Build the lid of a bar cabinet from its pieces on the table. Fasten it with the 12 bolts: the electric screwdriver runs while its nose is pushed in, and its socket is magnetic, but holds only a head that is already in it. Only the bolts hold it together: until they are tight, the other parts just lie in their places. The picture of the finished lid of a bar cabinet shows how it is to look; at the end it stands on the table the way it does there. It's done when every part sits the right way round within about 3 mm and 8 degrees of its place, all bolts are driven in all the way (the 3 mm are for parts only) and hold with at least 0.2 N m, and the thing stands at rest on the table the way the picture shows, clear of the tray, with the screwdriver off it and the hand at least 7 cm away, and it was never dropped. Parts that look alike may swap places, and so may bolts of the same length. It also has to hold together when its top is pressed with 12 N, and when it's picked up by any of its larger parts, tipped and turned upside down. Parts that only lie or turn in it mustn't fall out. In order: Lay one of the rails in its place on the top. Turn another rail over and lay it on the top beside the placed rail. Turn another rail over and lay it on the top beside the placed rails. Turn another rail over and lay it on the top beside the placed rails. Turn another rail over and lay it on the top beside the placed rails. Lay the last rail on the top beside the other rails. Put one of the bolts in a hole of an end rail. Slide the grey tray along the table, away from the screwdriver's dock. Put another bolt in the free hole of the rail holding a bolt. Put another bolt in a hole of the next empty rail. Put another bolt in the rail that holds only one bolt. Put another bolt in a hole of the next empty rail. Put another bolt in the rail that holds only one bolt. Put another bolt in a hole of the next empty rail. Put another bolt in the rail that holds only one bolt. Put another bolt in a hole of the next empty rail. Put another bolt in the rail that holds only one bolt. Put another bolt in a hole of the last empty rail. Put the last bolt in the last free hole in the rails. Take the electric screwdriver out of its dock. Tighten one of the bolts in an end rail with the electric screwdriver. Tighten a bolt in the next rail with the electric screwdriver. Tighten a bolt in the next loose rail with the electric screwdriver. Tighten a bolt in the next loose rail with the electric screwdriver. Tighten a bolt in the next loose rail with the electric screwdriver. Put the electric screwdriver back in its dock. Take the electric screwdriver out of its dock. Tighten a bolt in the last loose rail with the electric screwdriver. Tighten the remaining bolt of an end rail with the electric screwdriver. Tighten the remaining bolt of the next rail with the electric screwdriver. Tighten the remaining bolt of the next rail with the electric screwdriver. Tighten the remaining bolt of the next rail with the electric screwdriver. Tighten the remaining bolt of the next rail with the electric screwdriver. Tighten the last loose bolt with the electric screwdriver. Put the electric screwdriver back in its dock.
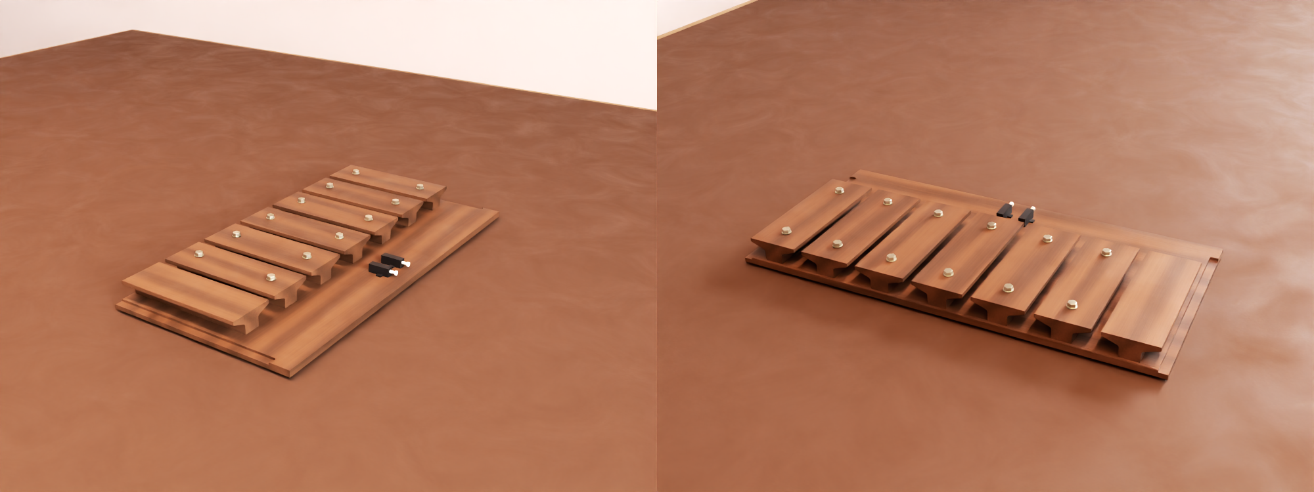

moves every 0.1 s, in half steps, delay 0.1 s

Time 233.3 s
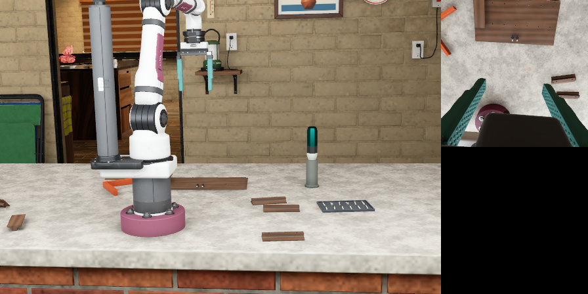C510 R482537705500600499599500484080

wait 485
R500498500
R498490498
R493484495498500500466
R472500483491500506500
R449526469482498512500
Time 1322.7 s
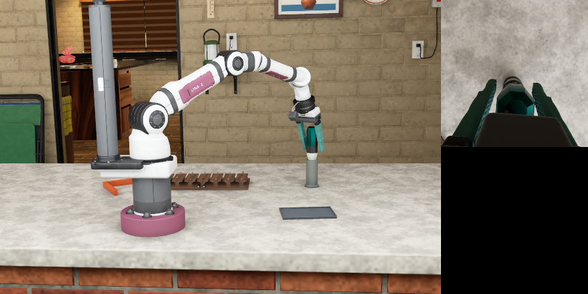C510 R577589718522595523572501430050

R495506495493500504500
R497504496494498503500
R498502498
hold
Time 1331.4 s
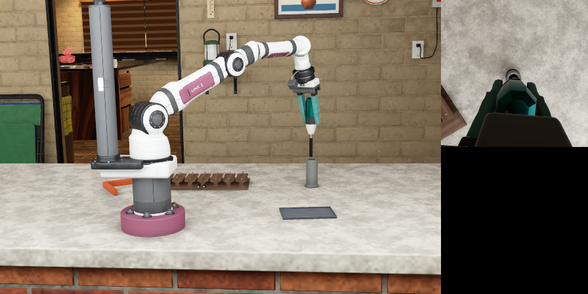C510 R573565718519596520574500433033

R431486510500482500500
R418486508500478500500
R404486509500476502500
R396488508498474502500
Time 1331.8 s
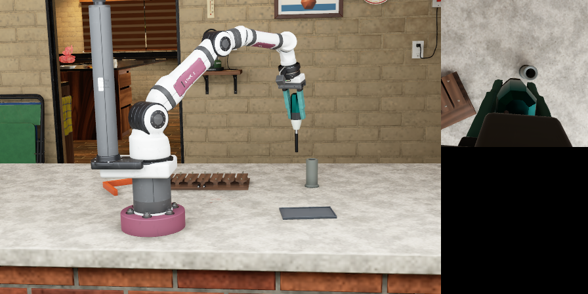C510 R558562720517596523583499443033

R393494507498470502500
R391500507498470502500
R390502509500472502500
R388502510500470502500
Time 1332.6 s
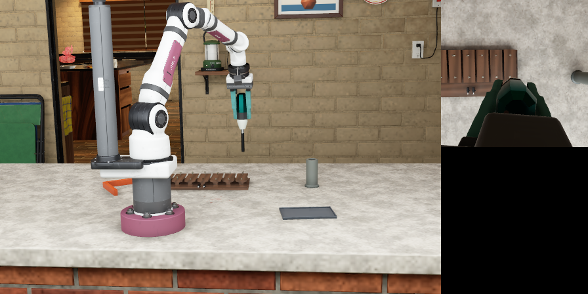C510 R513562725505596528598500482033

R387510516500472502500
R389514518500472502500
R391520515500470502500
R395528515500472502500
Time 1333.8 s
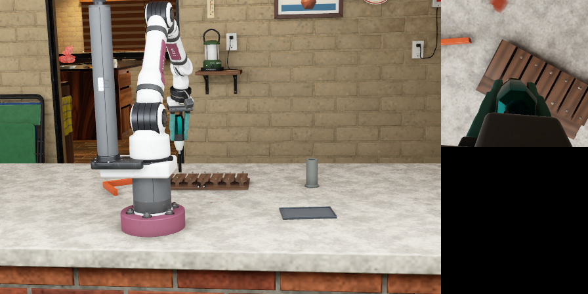C510 R465581733491596527597501525033

R500498500
hold
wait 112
R496500499500502500500
R491502498500504500500
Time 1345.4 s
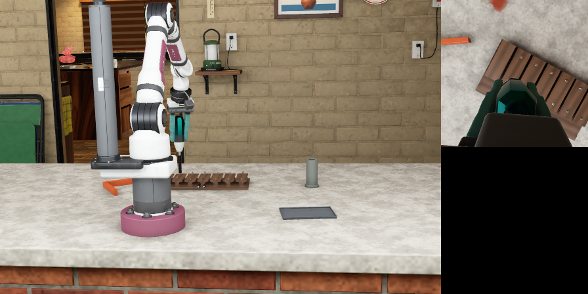C510 R465581733492596527597501525033

R491502496500506500500
R493502495500508500500
R493502497500508500500
R493504497500506500500
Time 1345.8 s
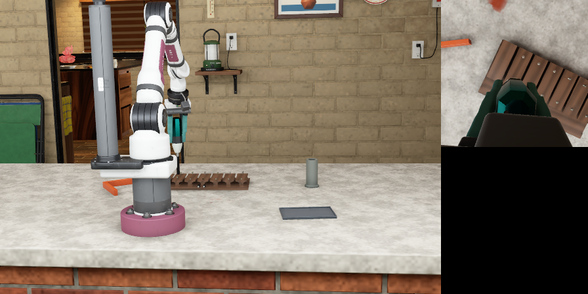C510 R463582732493596528598501520033

R497504496
R500504498
R502504500
hold
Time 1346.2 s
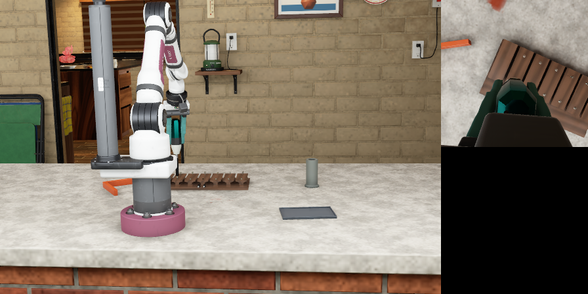C510 R463583732494596528598501519033

R500502500
R500502500
hold
R500504498
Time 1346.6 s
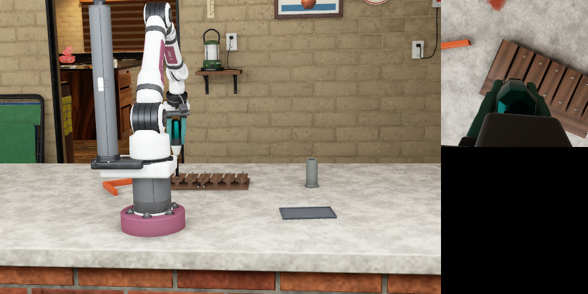C510 R463583732493596528598501519033

hold
hold
hold
hold
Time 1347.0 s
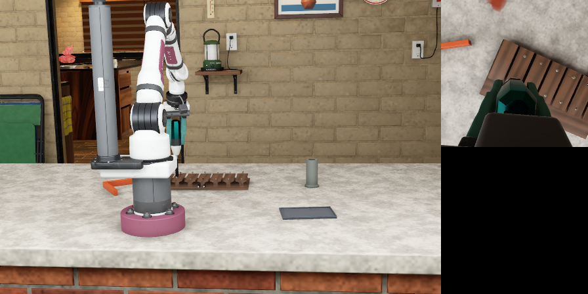C510 R463584732493596528598502519033

hold
hold
hold
hold
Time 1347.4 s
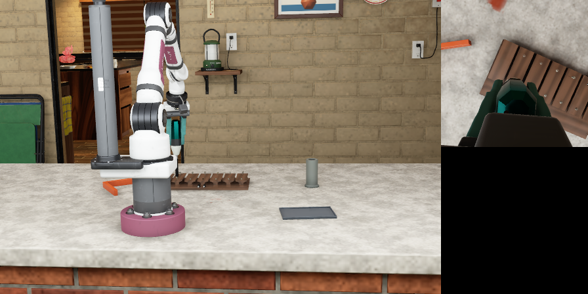C510 R463584732493596528598502519033

hold
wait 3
R502502500
hold
hold
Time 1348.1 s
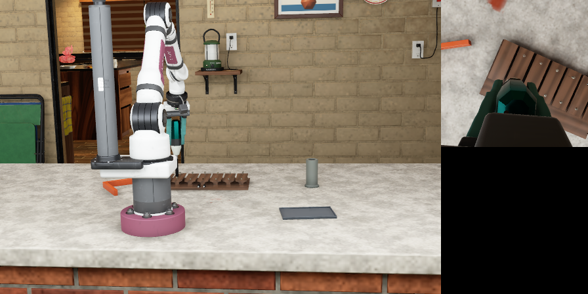C510 R463583732493596528598502519033

R500504502
R500506502
R500508500
hold
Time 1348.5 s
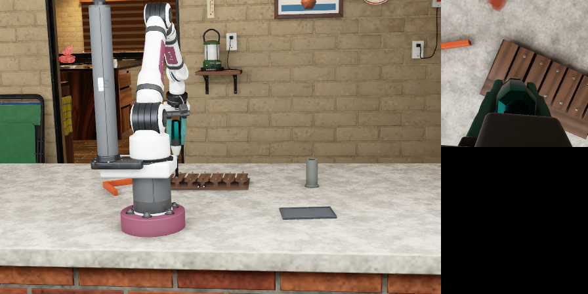C510 R463584732493596528598502519033

hold
hold
R500506500
hold
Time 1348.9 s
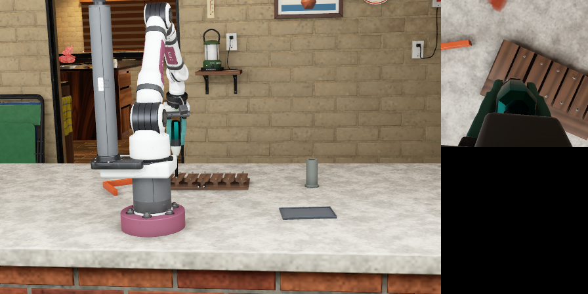C510 R463584732492596528598502519033

R502506498
R504506497
R504506499
R504508499
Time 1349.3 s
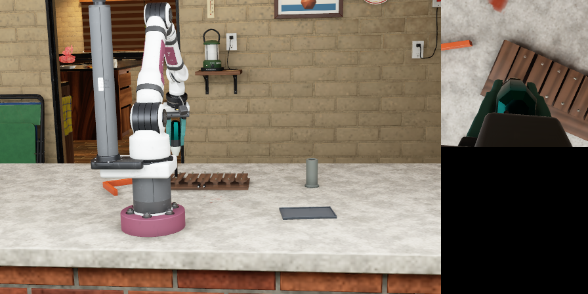C510 R462584732492596529598503519033

R506508499
hold
R506508499
hold
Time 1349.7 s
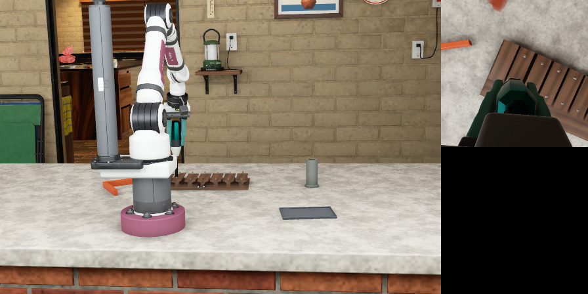C510 R463585732492596528598503519033

hold
hold
hold
hold
hold
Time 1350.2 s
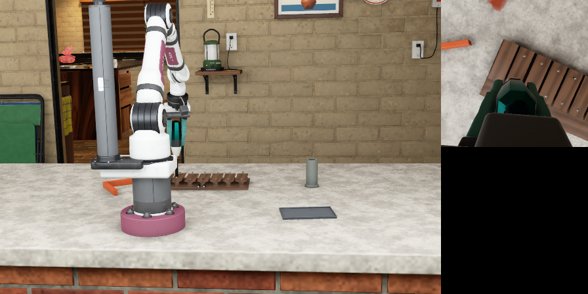C510 R463585732492596528598503519033

hold
hold
hold
hold
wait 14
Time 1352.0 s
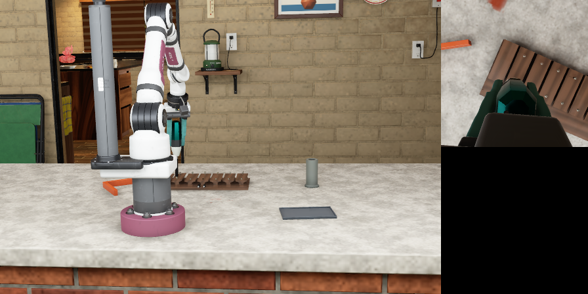C510 R463585732492596528598503519033

hold
hold
hold
hold
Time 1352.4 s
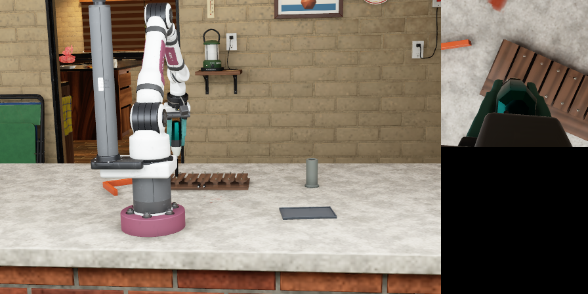C510 R463585732492596528598503519033

hold
hold
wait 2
R504500499
R504492499
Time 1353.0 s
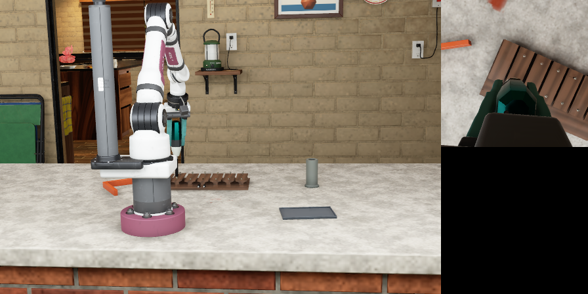C510 R463584732492596528598503519033

R502484502
R499478506
R498482509
R500494508
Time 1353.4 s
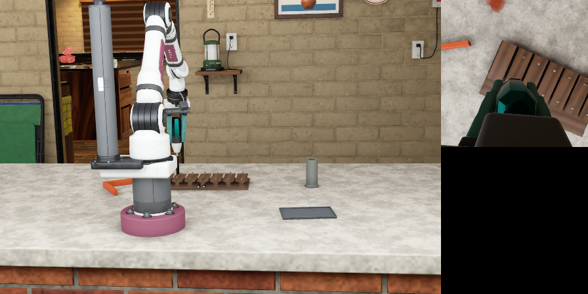C510 R463581733494596528598501519033

R501500506502500500500
hold
hold
hold
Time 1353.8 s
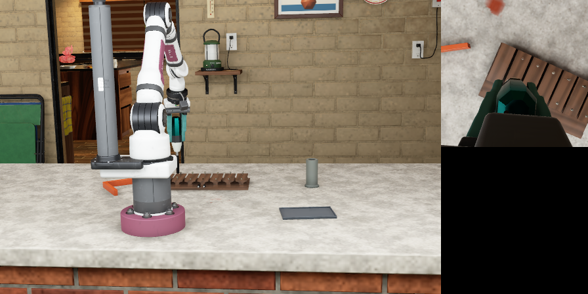C510 R463581733494596528598501519033

hold
hold
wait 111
R497500496
R496502493
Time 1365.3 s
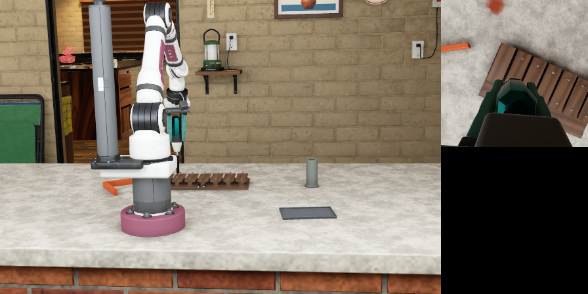C510 R463581733494596528598501519033

R498502492
R499502494
R499502494
R497504496
